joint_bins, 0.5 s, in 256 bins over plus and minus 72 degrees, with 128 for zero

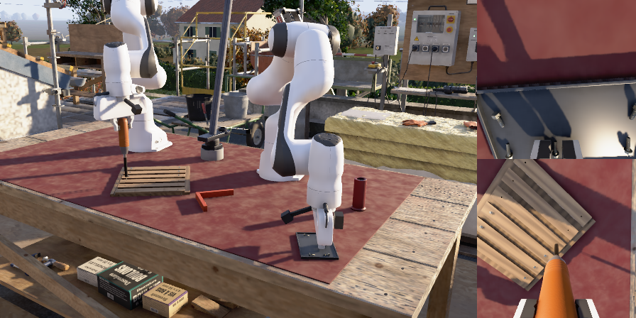R joints 16 3 22 134 2 41 -44, 469 -43 980, 0 5 -100, 99 -17 -1, 34. L joints -43 40 4 111 -5 29 -98, 536 750 779, 1 0 -100, -88 -47 -1, 10. Camera 1625 1195 1341, -80 -52 -28, -55 84 1

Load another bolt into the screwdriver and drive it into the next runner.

128 129 128 128 127 127 128 79 128 129 128 128 128 128 128 32
